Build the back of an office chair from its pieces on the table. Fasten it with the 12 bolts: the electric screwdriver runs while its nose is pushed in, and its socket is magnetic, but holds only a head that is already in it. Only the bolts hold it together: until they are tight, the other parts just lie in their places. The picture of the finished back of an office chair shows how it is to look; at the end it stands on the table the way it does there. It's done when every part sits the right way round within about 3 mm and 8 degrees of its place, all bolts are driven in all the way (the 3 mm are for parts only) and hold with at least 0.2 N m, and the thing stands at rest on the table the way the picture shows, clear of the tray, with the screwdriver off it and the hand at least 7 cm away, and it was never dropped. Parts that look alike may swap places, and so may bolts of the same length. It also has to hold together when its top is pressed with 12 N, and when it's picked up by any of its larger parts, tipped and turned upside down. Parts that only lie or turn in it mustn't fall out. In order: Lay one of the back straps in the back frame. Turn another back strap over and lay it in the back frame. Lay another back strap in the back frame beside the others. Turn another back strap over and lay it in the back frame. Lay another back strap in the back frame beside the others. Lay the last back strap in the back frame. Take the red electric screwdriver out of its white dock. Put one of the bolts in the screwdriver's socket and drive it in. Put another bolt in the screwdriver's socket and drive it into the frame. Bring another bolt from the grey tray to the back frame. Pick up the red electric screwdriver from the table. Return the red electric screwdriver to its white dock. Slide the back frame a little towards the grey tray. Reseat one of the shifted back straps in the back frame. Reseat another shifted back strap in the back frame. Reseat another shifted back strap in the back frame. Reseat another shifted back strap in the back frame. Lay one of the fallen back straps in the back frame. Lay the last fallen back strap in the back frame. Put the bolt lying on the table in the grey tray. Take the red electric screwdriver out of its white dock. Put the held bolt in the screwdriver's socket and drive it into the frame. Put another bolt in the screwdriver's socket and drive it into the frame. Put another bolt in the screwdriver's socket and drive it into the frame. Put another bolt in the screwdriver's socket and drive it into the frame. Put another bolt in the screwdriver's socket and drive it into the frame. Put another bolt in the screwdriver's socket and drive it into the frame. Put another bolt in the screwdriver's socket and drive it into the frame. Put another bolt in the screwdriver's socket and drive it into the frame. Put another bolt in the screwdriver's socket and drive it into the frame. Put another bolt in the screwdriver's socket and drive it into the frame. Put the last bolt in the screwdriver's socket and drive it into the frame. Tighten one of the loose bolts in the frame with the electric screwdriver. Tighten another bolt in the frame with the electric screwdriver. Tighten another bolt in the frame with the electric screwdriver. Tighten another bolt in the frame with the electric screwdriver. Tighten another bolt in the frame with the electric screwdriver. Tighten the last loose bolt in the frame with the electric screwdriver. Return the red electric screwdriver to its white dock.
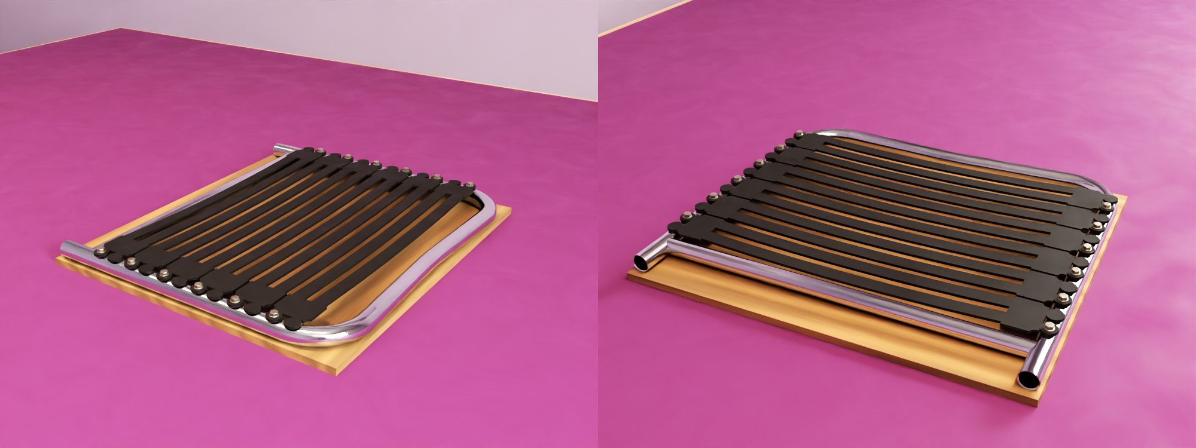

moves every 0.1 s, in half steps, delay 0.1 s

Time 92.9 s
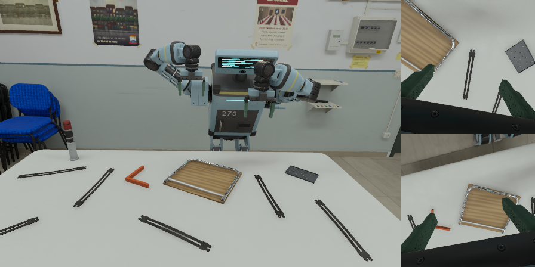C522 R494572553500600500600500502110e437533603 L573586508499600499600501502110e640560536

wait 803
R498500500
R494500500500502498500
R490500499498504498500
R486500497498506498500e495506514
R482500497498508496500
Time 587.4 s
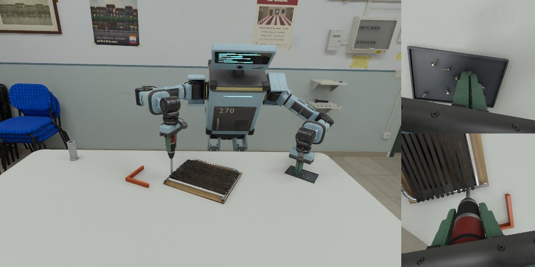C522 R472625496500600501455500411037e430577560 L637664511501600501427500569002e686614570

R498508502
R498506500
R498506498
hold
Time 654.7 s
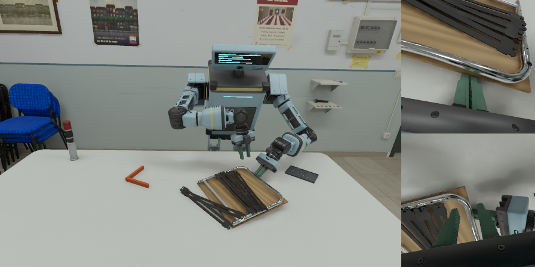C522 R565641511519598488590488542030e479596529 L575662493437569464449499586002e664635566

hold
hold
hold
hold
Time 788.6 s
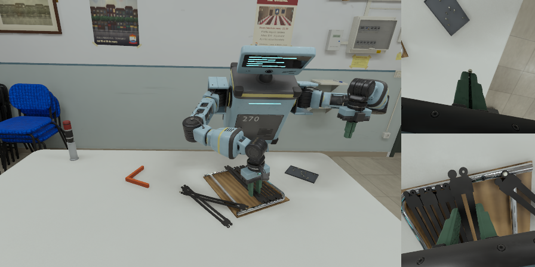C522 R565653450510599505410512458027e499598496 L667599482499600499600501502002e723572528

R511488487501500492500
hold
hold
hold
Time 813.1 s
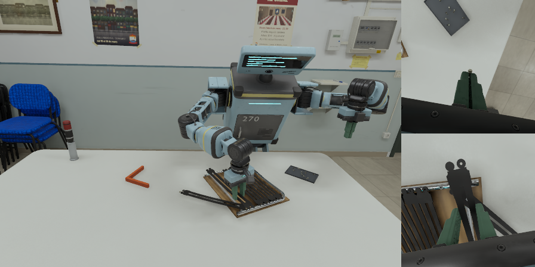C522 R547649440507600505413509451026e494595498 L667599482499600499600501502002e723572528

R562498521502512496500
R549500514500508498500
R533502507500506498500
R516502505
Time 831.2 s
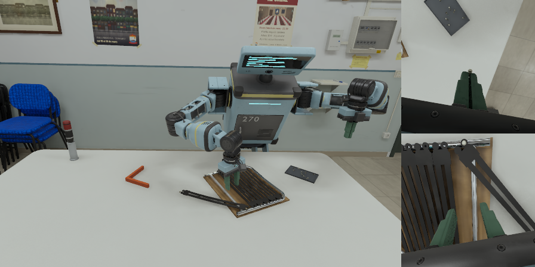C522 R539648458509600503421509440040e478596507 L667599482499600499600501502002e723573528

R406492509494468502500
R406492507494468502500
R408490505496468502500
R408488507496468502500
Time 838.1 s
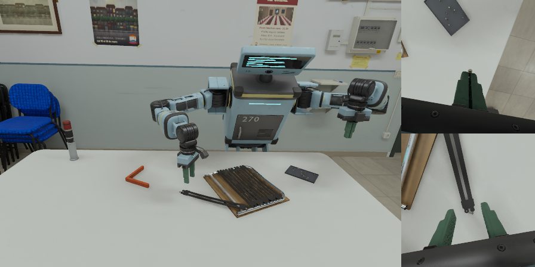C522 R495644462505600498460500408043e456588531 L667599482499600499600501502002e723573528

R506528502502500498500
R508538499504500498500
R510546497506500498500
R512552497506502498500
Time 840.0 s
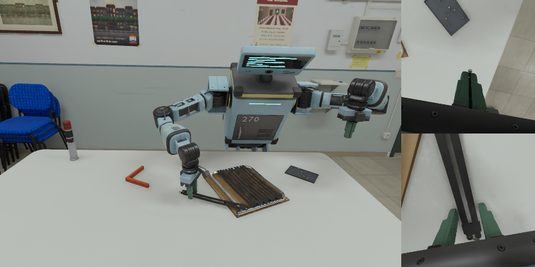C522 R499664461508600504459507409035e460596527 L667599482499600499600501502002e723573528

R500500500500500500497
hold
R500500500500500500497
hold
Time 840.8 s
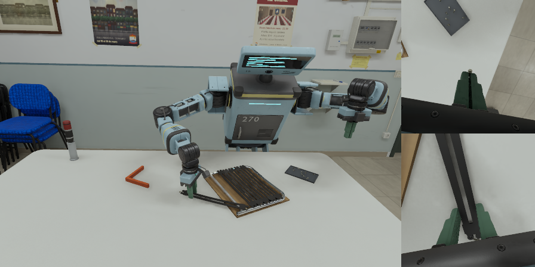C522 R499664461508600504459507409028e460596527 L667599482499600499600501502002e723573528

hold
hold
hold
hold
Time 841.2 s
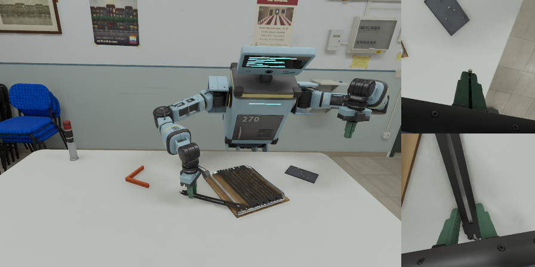C522 R499664461508600504459507409028e460596527 L667599482499600499600501502002e723573528

R500500502
R500498502
R500494504500502502500
R502490506502502506500
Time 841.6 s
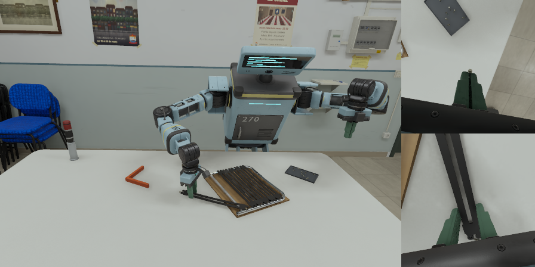C522 R499664462508600504459507409028e460596527 L667599482499600499600501502002e723573528

R505488510502504506500
R509486513500508506500
R511484517499510508500
R516486521497512508500
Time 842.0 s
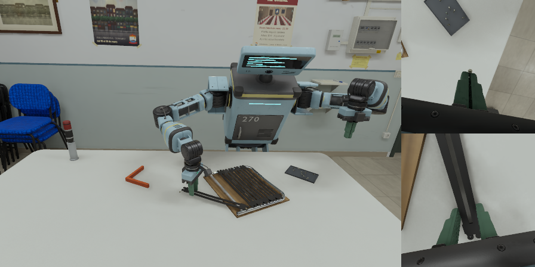C522 R500661464504600505455506411028e459595527 L667599482499600499600501502002e723573528

R518488525496514506500
R520492526498516502500
R522494528500518500500
R524496528502518500500
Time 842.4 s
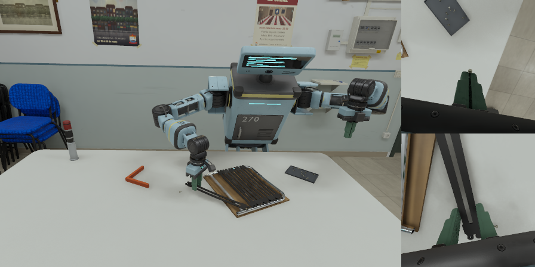C522 R504659469499600503446502416028e458594529 L667599482499600499600501502002e723573528

R524498528502518500500
R526500528500518500500e496496504
R528502528500518498500
R530502526500518498500
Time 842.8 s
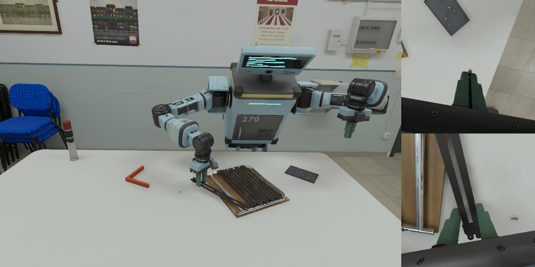C522 R509658476498600504434502425028e457594530 L667599482499600499600501502002e723573528

R528502524500518500500
R526502518500514500500
R521500514500512498500
R515500511500508498500
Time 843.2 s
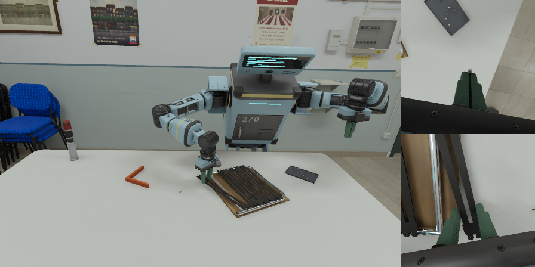C522 R515659481499600504425502434028e458595530 L667599482499600499600501502002e723573528

R509500507500504500500
R504500504
hold
hold
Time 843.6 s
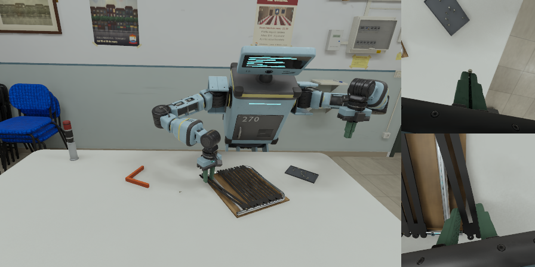C522 R517659483499600504422502437028e458595530 L667599482499600499600501502002e723573528

hold
hold
hold
hold
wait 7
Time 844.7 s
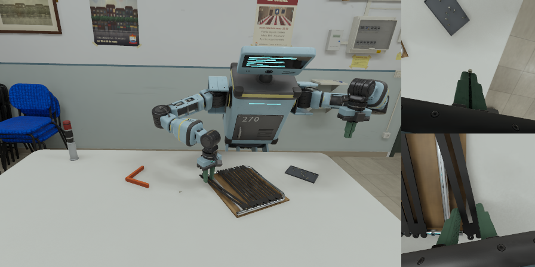C522 R517659483499600504422502437028e458595530 L667599482499600499600501502002e723573528

hold
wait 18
R502500502
R506500504500502500500
R513500507500506500500
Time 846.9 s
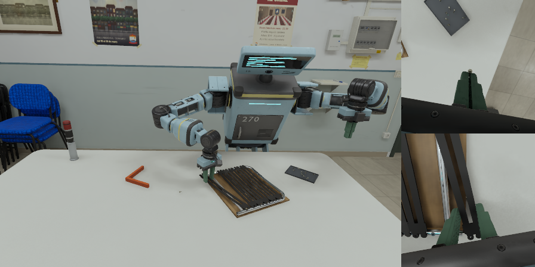C522 R517659483499600504422502437028e458595530 L667599482499600499600501502002e723573528

R519500513500508500500
R525500514500512498500
R529500516500514498500
R531500516500514500500
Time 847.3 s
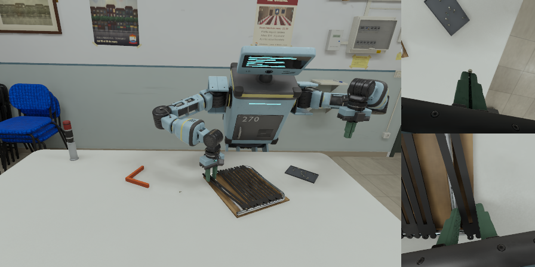C522 R521659486500600504418502443028e459596529 L667599482499600499600501502002e723573528

R527502514500514500500
R521502512500510498500
R513502509500508498500
R508500505
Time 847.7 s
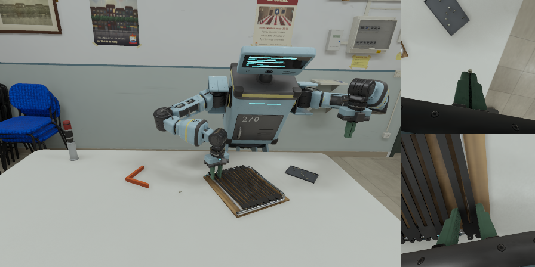C522 R526659489500600504412502452028e460598527 L667599482499600499600501502002e723573528

R504500504
R500500502500500500500
hold
hold
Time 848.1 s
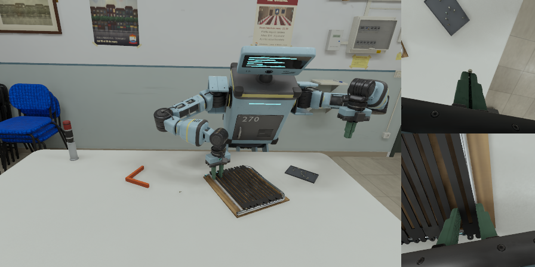C522 R527659490501600503411502454028e461598527 L667599482499600499600501502002e723573528

hold
hold
hold
hold
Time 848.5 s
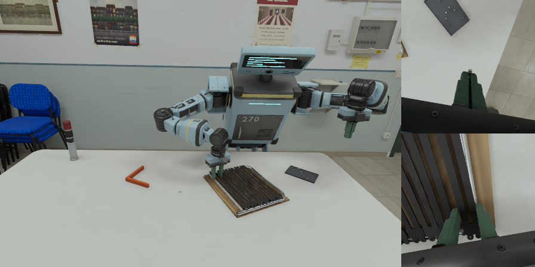C522 R527659490501600503411502454028e461598527 L667599482499600499600501502002e723573528

hold
hold
hold
hold
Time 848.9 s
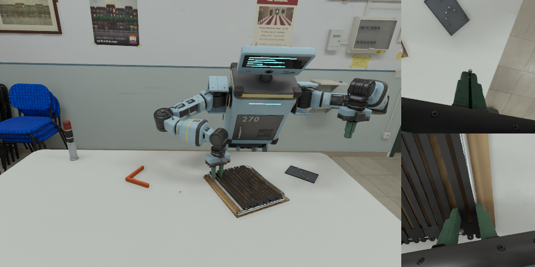C522 R527659490501600503411502454028e461598527 L667599482499600499600501502002e723573528

hold
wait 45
R500500502500500500500
hold
R502500502500502500500
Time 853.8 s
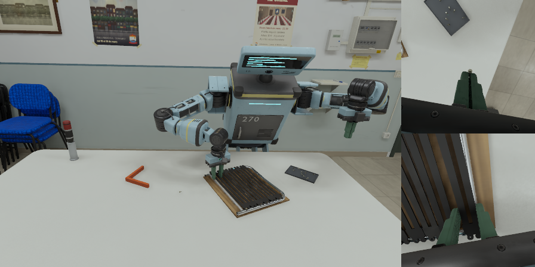C522 R527659490501600503411502454028e461598527 L667599482499600499600501502002e723573528

R504502502
R506502504500504500500
R506502504500504500500
R506502504500504500500
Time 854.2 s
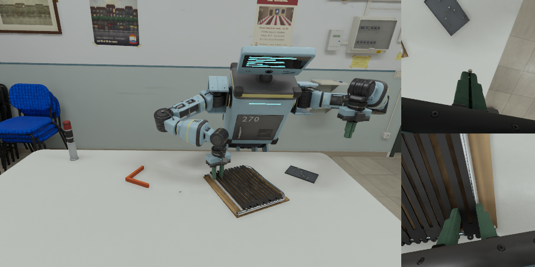C522 R528659490501600503410502456028e461599527 L667599482499600499600501502002e723573528

R504504502
R502504502498500500500
hold
R500504502500500498500
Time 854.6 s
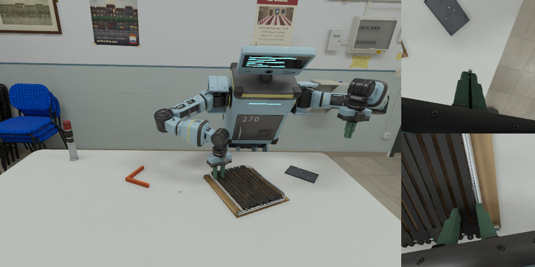C522 R529660491501600502410502457028e461599527 L667599482499600499600501502002e723573528

hold
R500504500500500500500
hold
hold
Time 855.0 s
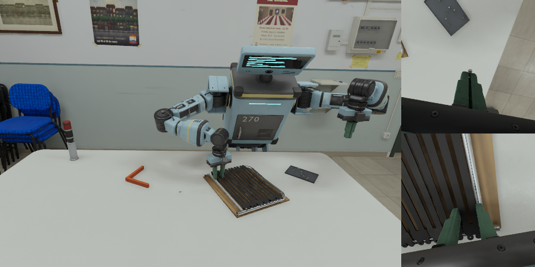C522 R529660491502600502410503457028e461599527 L667599482499600499600501502002e723573528

hold
R500502500500500500506
hold
R502504502
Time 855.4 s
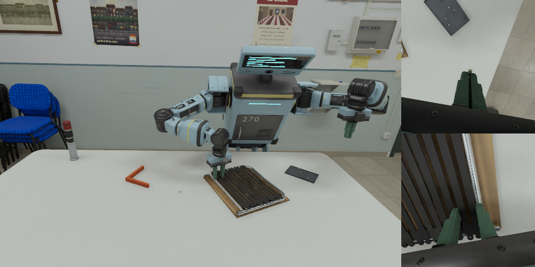C522 R529660490502600502410502457032e461599527 L667599482499600499600501502002e723573528

hold
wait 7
R500498500
R500492502
R504482502e500486494
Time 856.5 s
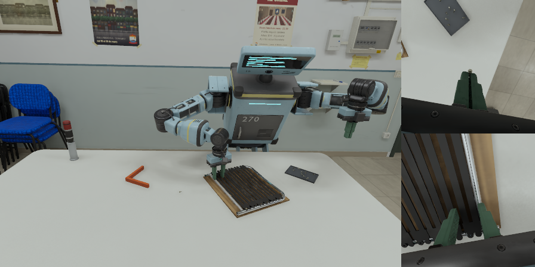C522 R529660491502600502410503457034e461599527 L667599482499600499600501502002e723573528

R508470505500500502531
R519456511
R529444516
R538442523
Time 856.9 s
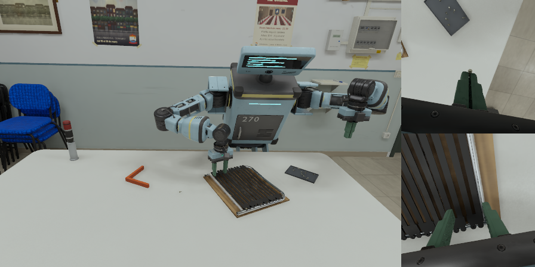C522 R531653492501600502410502457055e461596525 L667599482499600499600501502002e723573528

R542444525
R540452525500500500500
R534460521
R523470516
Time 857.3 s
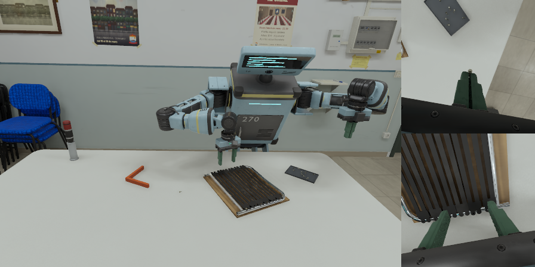C522 R540641497501600502410502457064e466594518 L667599482499600499600501502002e723573528

R515482511
R508492505
hold
hold
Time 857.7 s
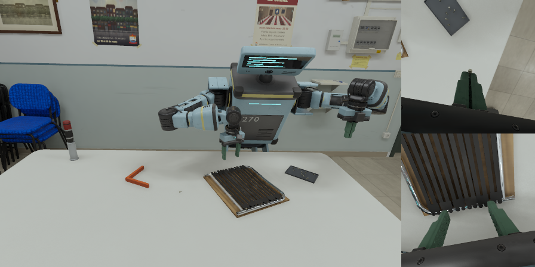C522 R544636500501600502410502457064e469593515 L667599482499600499600501502002e723573528

hold
hold
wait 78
R500500500500502500460
R492504497500506500460
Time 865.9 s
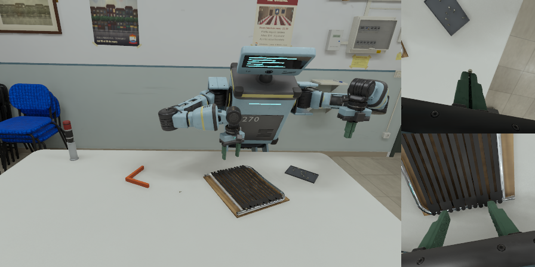C522 R544636500501600502410502457063e469593515 L667599482499600499600501502002e723573528

R483508491500512500460
R465516483500522500467
R446524474500534500500
R431532467500544500500
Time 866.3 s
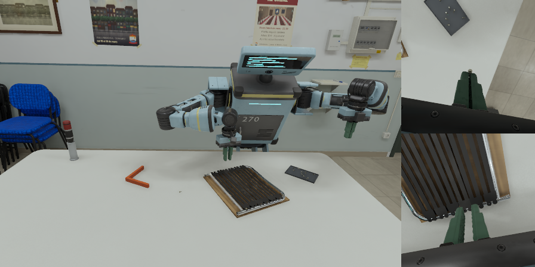C522 R538639497501600502405502470008e466593519 L667599482499600499600501502002e723573528

R421538462500550502500e460492555
R414538459500554502500
R412536457498554502500
R412534459498554502500
